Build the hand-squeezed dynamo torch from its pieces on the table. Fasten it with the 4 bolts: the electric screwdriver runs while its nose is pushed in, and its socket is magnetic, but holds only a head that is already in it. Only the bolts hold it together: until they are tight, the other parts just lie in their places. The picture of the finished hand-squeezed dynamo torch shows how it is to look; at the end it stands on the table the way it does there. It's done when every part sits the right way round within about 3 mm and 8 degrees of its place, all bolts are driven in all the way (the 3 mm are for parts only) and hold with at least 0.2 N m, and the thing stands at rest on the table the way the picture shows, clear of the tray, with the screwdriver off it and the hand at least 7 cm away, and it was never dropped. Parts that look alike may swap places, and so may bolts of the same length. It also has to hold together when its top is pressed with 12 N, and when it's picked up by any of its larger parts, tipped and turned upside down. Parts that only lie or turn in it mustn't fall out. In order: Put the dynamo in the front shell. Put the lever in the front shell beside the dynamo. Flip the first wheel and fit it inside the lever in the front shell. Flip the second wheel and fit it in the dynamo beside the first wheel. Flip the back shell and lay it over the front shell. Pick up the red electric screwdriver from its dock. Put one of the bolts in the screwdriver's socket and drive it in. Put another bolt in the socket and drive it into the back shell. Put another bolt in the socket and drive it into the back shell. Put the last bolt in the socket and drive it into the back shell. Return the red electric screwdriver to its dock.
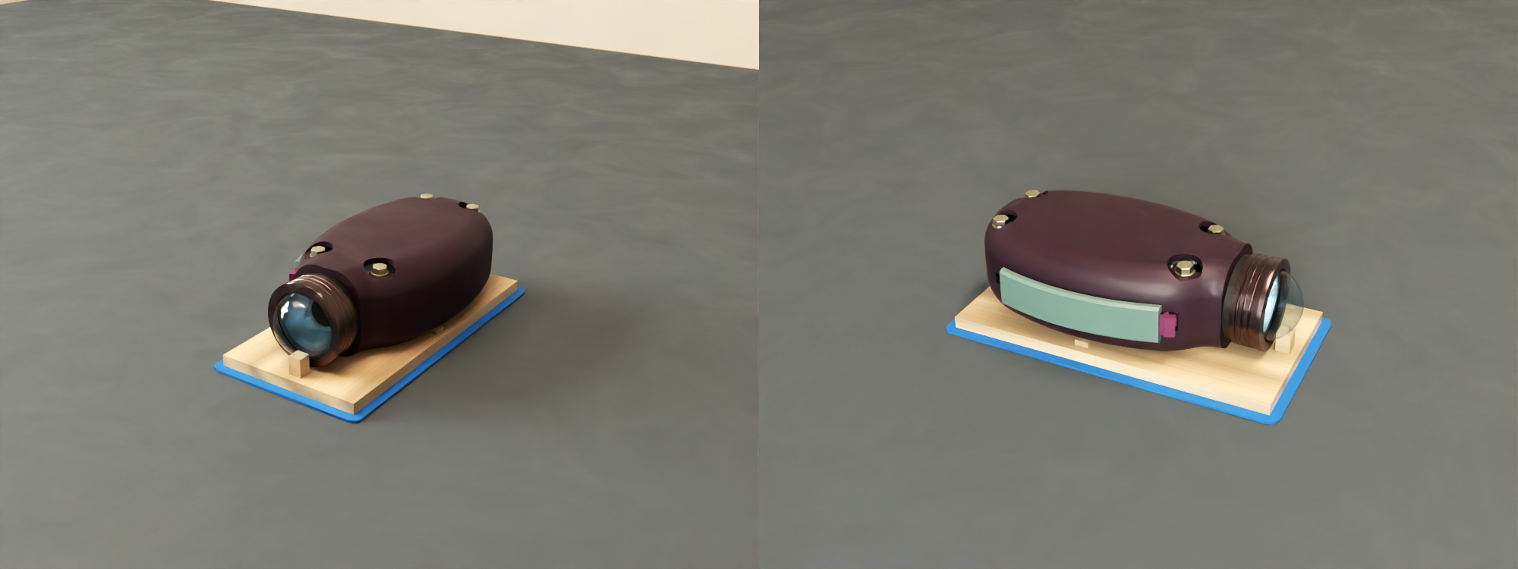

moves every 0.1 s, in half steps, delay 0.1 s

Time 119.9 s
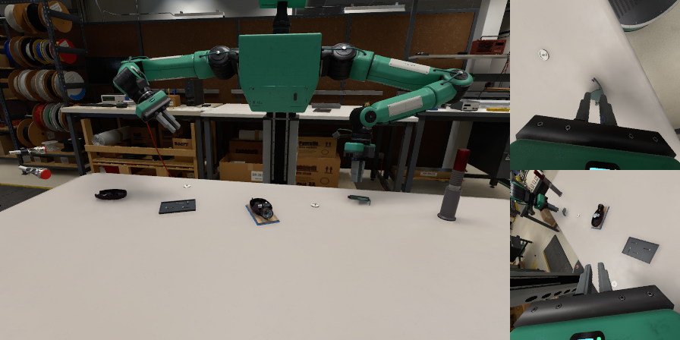C519 R434545479569571488443543430012e366496574 L588588467493598479582517555018e678511504

L501518510501450512500
L501516508501458510500
L500514506501466508500
L500512506501474508500
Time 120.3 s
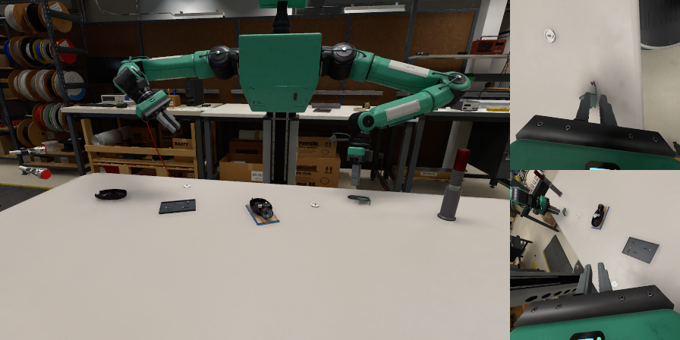C519 R434545479569571488443543430012e366496574 L588593469493597477551523583018e678513505

L500508506500484506500
L502504504500492502500
hold
hold
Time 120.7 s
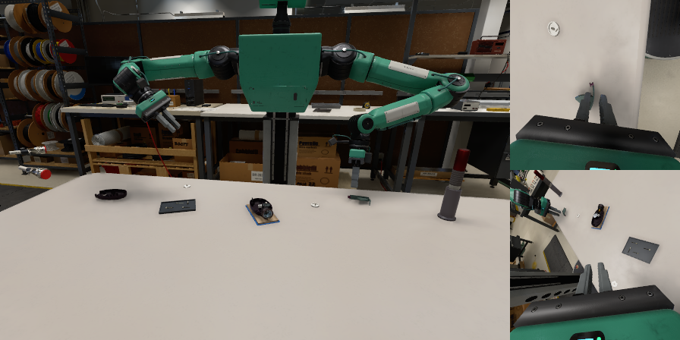C519 R434545479569571488443543430012e366496574 L588595470492597477541524588018e678514506

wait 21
L502500502
L506502500
L508504497
L508504496
